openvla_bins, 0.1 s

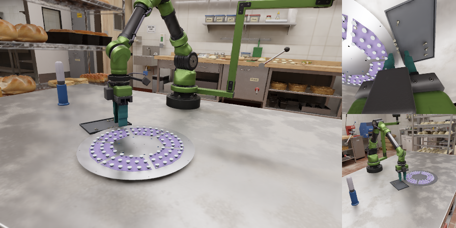R -169 23 679, -5 95 31, -55 -28 79, 30. Camera 263, 5 -95 -30

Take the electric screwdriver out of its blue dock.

124 119 131 128 131 129 171
